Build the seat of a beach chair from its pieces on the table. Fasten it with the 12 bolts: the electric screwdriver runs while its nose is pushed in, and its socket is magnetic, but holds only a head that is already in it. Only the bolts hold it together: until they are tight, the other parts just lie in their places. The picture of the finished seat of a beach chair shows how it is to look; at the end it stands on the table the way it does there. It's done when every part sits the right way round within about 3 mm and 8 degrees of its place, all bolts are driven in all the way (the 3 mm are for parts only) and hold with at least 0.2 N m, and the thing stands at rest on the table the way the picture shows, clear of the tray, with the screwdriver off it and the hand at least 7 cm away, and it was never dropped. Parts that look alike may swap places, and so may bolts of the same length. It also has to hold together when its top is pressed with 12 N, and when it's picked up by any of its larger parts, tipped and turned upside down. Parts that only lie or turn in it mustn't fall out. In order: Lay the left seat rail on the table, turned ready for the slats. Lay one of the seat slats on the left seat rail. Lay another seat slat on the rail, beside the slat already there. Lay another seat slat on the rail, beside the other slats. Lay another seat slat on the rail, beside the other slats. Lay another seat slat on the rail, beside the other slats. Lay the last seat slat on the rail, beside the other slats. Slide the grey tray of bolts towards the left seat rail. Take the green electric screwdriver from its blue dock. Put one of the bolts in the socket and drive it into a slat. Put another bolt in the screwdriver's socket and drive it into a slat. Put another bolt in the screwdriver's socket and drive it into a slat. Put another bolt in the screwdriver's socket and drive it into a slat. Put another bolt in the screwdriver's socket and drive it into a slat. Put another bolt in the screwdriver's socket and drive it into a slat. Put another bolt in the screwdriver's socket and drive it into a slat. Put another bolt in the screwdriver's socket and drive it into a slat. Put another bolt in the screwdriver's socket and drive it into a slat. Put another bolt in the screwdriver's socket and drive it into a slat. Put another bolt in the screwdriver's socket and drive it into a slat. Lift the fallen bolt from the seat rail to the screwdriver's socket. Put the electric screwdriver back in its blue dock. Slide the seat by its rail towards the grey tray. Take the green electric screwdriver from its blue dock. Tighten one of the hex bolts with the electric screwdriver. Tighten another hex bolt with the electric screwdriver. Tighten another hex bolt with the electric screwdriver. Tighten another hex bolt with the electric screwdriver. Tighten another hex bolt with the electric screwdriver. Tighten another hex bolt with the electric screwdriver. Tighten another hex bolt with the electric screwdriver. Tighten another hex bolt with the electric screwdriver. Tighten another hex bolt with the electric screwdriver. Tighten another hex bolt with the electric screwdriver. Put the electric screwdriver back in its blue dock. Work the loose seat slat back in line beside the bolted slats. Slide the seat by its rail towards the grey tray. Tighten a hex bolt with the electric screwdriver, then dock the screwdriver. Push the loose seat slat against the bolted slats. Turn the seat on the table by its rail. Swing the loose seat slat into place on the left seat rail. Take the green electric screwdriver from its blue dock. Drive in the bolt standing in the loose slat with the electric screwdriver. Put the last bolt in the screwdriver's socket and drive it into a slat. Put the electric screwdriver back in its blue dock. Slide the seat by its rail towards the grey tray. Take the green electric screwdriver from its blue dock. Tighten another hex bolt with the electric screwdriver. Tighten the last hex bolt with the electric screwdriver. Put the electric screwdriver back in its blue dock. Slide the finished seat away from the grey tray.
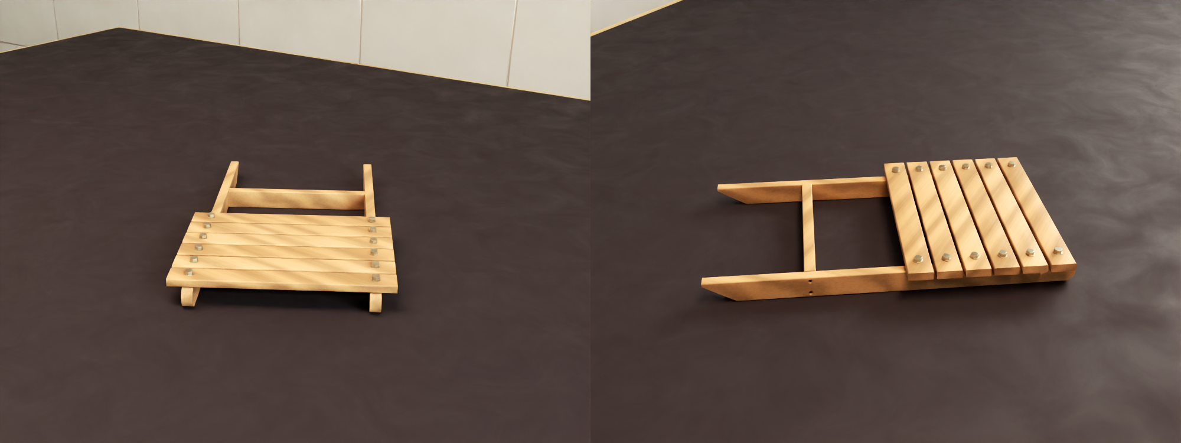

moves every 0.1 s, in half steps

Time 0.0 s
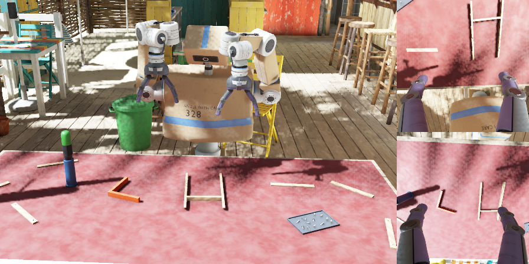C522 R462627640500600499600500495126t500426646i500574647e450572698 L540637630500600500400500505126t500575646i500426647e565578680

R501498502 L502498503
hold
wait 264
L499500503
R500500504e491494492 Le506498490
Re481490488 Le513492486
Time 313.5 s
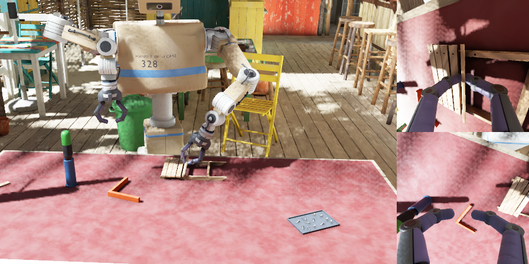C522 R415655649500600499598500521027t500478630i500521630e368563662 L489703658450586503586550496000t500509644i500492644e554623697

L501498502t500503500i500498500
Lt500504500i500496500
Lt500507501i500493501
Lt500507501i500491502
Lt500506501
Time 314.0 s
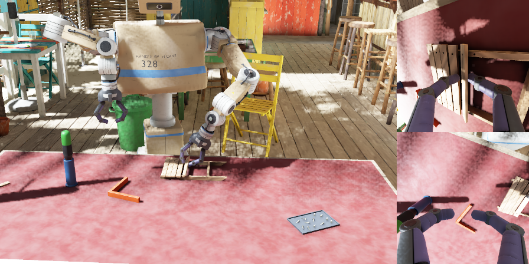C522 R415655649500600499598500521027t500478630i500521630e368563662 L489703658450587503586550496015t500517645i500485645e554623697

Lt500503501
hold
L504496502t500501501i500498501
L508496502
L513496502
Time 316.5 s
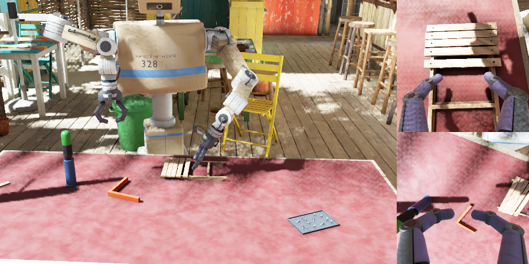C522 R415655649500600499598500521027t500478630i500521630e368563662 L499699651450586503505500600078t500548647i500453647e552624696

hold
hold
hold
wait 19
L498502504
L490512503
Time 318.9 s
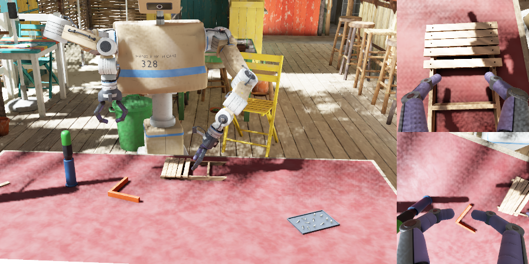C522 R415655649500600499598500521027t500478630i500521630e368563662 L498700651450586503506500600080t500548647i500452647e551624697

L484520505
L485522506
L487516505
L486506504
L486500504
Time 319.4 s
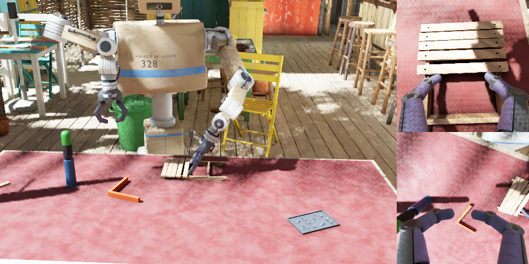C522 R415655649500600499598500521027t500478630i500521630e368563662 L494704651450586503506500600080t500548647i500452647e547626696

L490496503
L495496503
hold
hold
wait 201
L505488504t500497500i500503500
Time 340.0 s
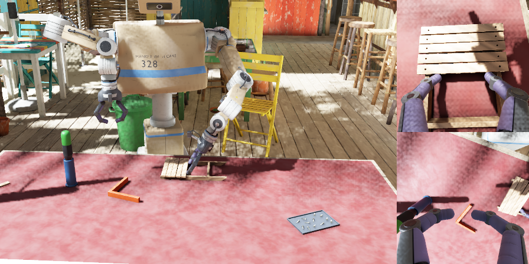C522 R415655649500600499598500521027t500478630i500521630e368563662 L493704651450587503506500600080t500548647i500452647e547626696

L514472504t500489499i500515499
L517462502502492503500t500482498i500525497
L511464503506482510500t500474495i500536492
L503468505515470522500t500480496i500525494e530504512
L500464504524456530500t500507501i500488502e540504521
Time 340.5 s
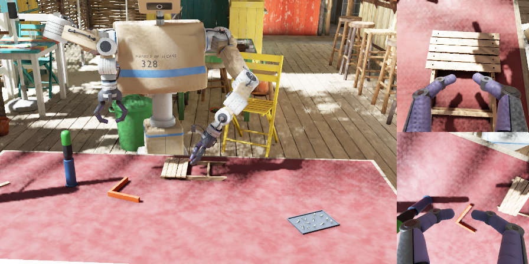C522 R415655649500600499598500521027t500478630i500521630e368564662 L496697651443582500493495600021t500523643i500485641e554626699

L500460507531448538500t500512503i500481505
L500458507538444545500
L498460508544444548500t500499501i500497501
L499464510550448550500
L501466513553452552500t500496500i500505500
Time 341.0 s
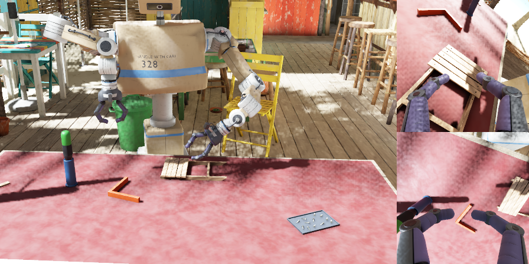C522 R415655649500600499598500521027t500478630i500521630e367564662 L495686652418557492459452577047t500532646i500468646e561633708

L502466515553458552500t500496500i500505500
L501466518557462555500t500494499i500509498
L500468521561468557500t500486496i500520494
L501468522558474556500t500478493i500531488e497514515
L504470523553482552500t500483495i500523492
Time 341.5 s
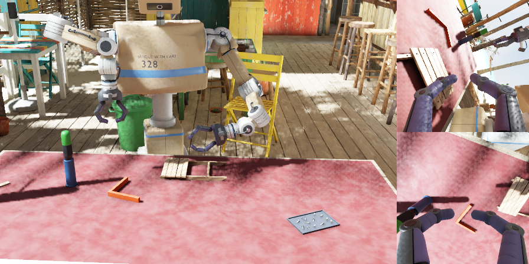C522 R415655649500600499598500521027t500478630i500521630e368564662 L495677655404520483476407528013t500517642i500488641e561640716

L507472524547488545500t500510504i500486505e501510513
L505474520535492533500
L503480517521496520500
Lt500505501
hold
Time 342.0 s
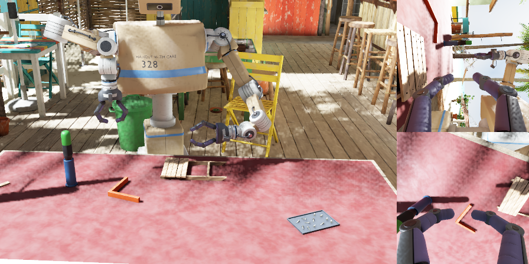C522 R415655649500600499598500521027t500478630i500521630e368564662 L496672659402501479500400500035t500526646i500475646e562643720

hold
hold
hold
B500494500
B499482500
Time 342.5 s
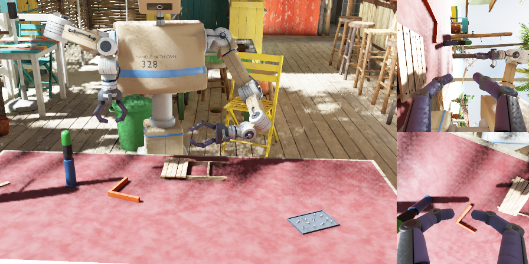C522 R414655649500600499598501521027t500478630i500521630e367564662 L495672659402500479500400500036t500526646i500474646e561643720

B498468500
B498455500
B498446500
B497441501
B497436501
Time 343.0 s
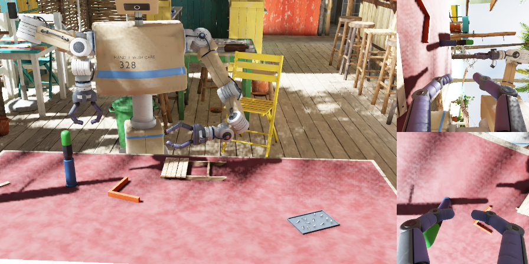C522 R388655645500600499598500521027t500478630i500521630e343564659 L469672655402500479499400500036t500526646i500474646e537643716

B497438500
B497442500
B498451500
B499462500
B499475500
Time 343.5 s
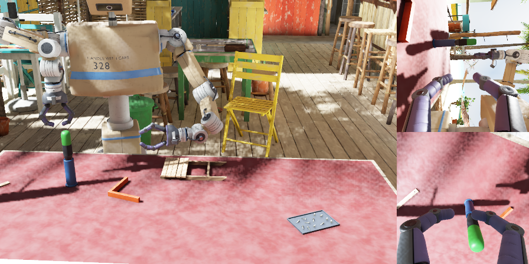C522 R362655641500600499598500521027t500478630i500521630e317564654 L444672650402501479499400500036t500526646i500474646e511643712

hold
hold
hold
hold
hold
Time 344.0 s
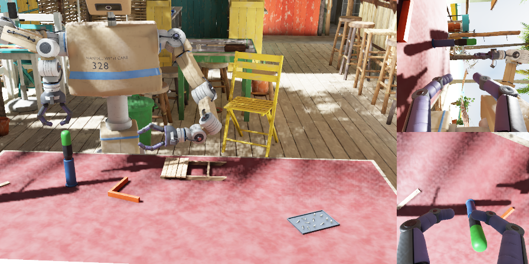C522 R362655641500600499598500521027t500478630i500521630e314564654 L443672650402500479500400500036t500526646i500474646e508643711

hold
hold
hold
hold
hold
hold
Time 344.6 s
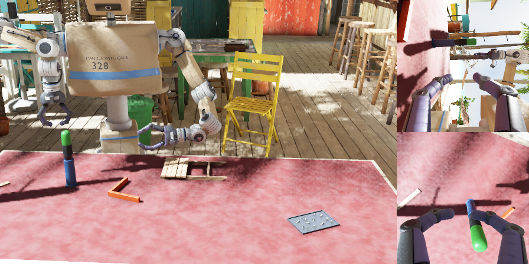C522 R362655641500600499598500521027t500478630i500521630e314564654 L443672650402500479500400500036t500526646i500474646e508643711

hold
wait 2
R485504495500504500500
R467510482500508500500
R442520471500516500500
R423526463500524500500
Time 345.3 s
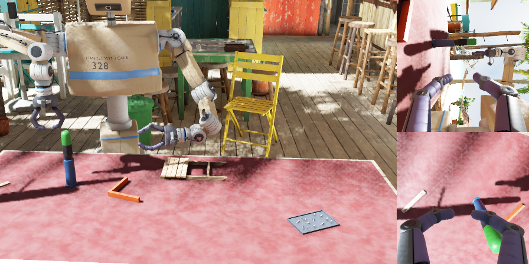C522 R353658636500600500599500513027t500478630i500521630e309566655 L443672650402500479500400500036t500526646i500474646e508643711

R414528460500530500500
R413528458498536501500
R416530459498540501500e464522514
R415532457498542501500
R414532455498542501500
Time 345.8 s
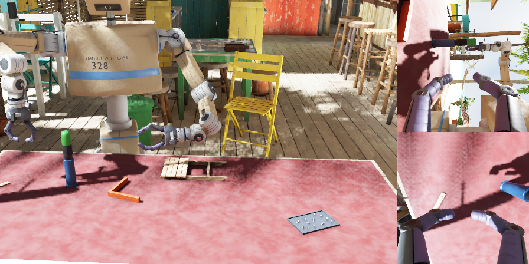C522 R330667624500600500598500478027t500478630i500521630e297573659 L443672650402501479499400500036t500526646i500474646e508643711

R414530455498542501500t500501500i500499500
R415530457498542501500
R416532459498542501500
R421540460498538501500
R430552462498532501500e511554487
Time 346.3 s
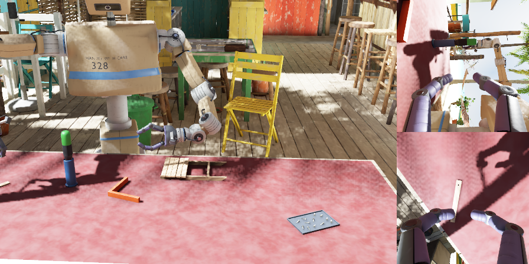C522 R308677613500600501584500445025t500479630i500521630e294581659 L443672650402501479499400500036t500526646i500474646e508643711

R444566470498526501500 Le500498496
R458576480498518501500
R477572488497510502500
R491568496
R500550500
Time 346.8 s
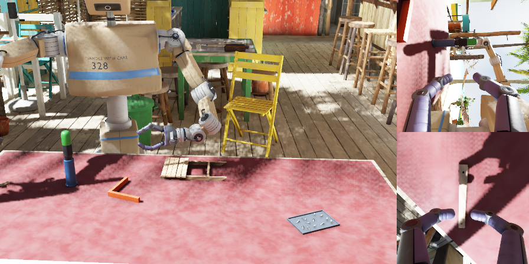C522 R300696609499600500577501436025t500479630i500521630e300595656 L443672650402501479499400500036t500527646i500474646e508643712

R503538501
R503520501
hold
hold
hold
hold
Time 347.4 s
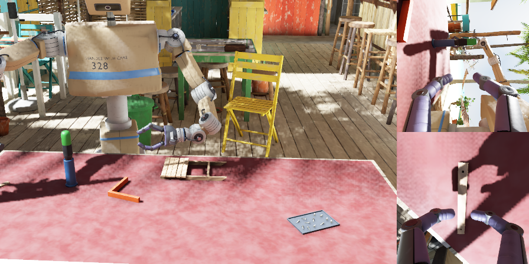C522 R300700609499600500577500436025t500479630i500521630e302599655 L443672650402501479499400500036t500527646i500474646e508643712

hold
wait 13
R497512502
R494530501500498500500
R494536501
R499532503
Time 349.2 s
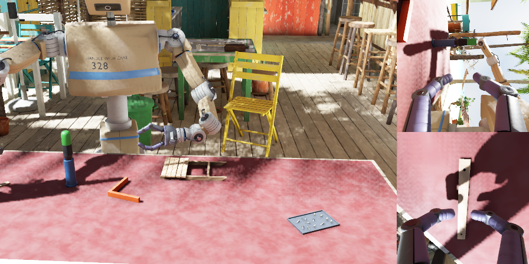C522 R299706608499600500577501436025t500479630i500521630e305604654 L443672650402501479499400500036t500527646i500474646e508643712

R500518504
hold
hold
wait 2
R502498503
R502502503
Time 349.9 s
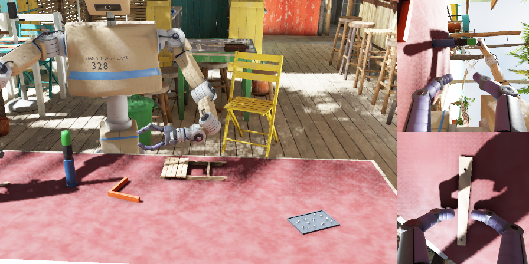C522 R299709608499600500577500436025t500479630i500521630e306606654 L443672650402501479499400500036t500527646i500474646e508643712

R502504503
R502502503
R502502503
R502502503
R500502504
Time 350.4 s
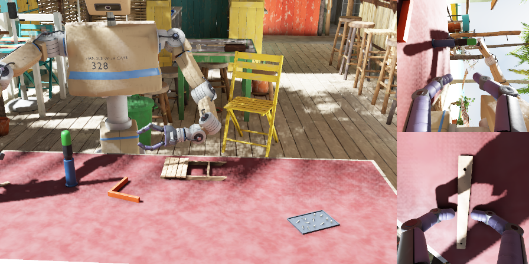C522 R299711608499600500577500436025t500479630i500521630e307608654 L443672650402501479499400500036t500527646i500474646e508643712

hold
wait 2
Ri500500501
Rt500504501i500496501
Rt500504500
Rt500504500i500495500
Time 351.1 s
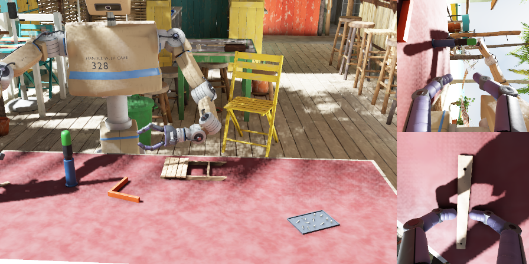C522 R299711608499600500577500436019t500482630i500518630e308608654 L443672650402501479499400500036t500527646i500474646e508643711

R500498504t500503500i500495500
R500498504t500503500i500495500
Ri500500501
Rt500502498i500495497
Rt500506496i500487493
Rt500510493i500481488
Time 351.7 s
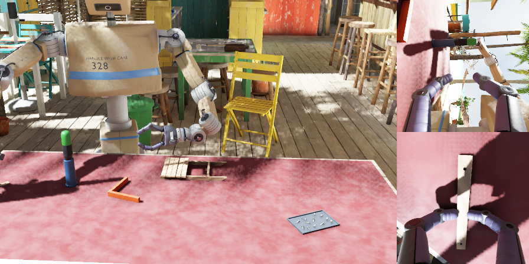C522 R299711608499600500577500436013t500485629i500514630e308608654 L443672650402501479499400500036t500527646i500474646e508643711

Re512514500
Rt500511494i500481489
hold
hold
hold
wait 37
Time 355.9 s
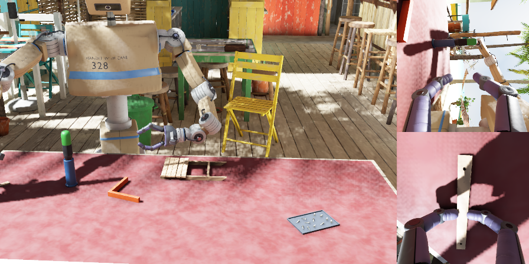C522 R299711608499600500577501436013t500485629i500514630e308610654 L443672650402501479499400500036t500527646i500474646e508642711

R500482504 L484496500
R500458504 L458498495
R508434509t500512493 L439498491
R518420519500498500500 L432498491
R535420533500494500500 L440496493
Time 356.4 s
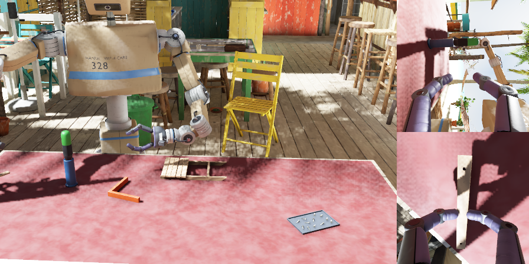C522 R301698610499600499578500437013t500485630i500514630e299600657 L430672648402500479500400500036t500527646i500474646e501646710

R551430544502488499500 L453496495500500500500
R562446554502484499500 L473496497
R567460560502482499500
R568472562502480499500e490482506 L499496503
R572478565502478499500 Le494502497
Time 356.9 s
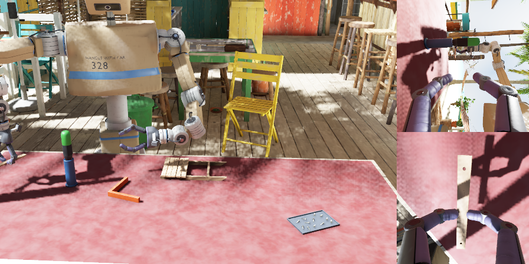C522 R317687624499600499587500450013t500485630i500514630e290591662 L425672647402500479500400500036t500527646i500474646e496647709

R574484568502476499500
R573486566502476499500 L502498503
R578486566502474499500
R576486567503474501500e530494476
R578486566502472499500
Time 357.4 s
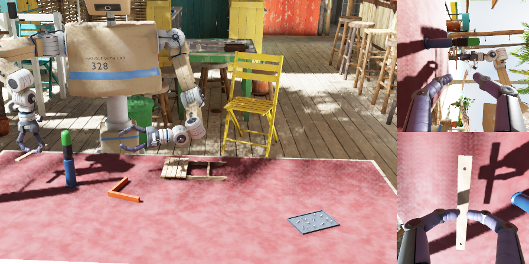C522 R336684641499600499596501471012t500485630i500514630e293590660 L425672647402500479500400500036t500527646i500474646e495648710

R576486563502472499500
R577484557502472499500
R581486552502472499500i500481488e574484460
R585484543502474499500
R586482536500476500500e592480463
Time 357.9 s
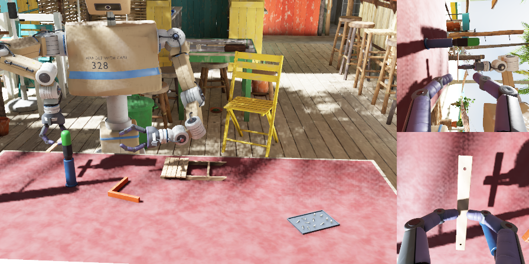C522 R355681652500600499600500493012t500485630i500514630e308587651 L425672647402500479500400500036t500527646i500474646e495647709

R588482528500476500500
R591482517502476499500
R592482507502478499500e598474485
R593480497500480500500 Le499504498
R591480486500484500500e590478499
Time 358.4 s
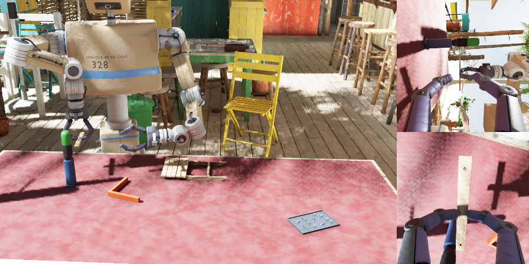C522 R381676655499600499599501515012t500485630i500513630e334582646 L425672647402500479500400500036t500527646i500474646e495646709

R589482483500486500500 Le500510500
R580480479499490498500 L486494499
R572484481 L466498497
R558484485 L452496493
R541488490 L448496493
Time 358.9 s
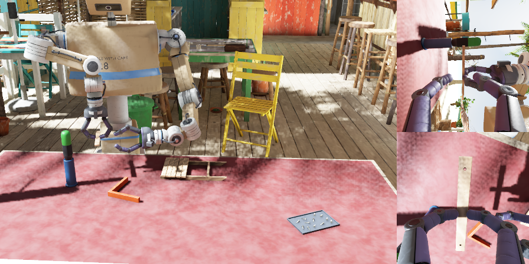C522 R399673650499600499598501521012t500485630i500513630e352580648 L420672646402500479500400500036t500527646i500474646e492648708

R525492495 L452496493
L465496495
L477496497
hold
hold
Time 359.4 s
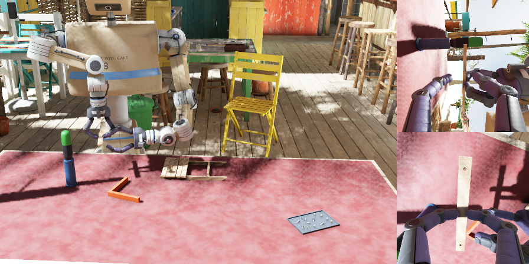C522 R402672649500600499598500521012t500485630i500513630e355580648 L412672644402500479500400500036t500527646i500474646e487648707

hold
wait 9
L494496501
L477492500
L462490499500502500500
L460490498
